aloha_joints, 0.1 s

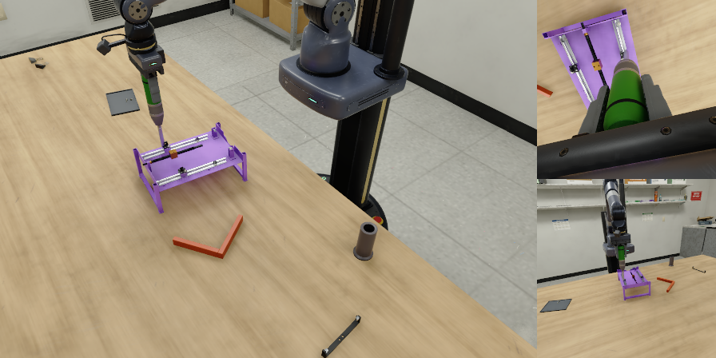R joints 9 46 71 0 64 -4, 577 -79 260, -2 0 -100, -8 -100 0, 37. Torso joints 590. Base. Camera 931 858 842, -45 -59 -67, -79 61 1
[0.150, 0.796, 1.239, -0.004, 1.122, -0.070, 0.33, 0.590, 0.000, 0.000, 0.000]

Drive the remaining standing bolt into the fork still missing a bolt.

[0.152, 0.799, 1.244, 0.000, 1.113, -0.072, 0.00, 0.589, 0.000, 0.000, 0.000]
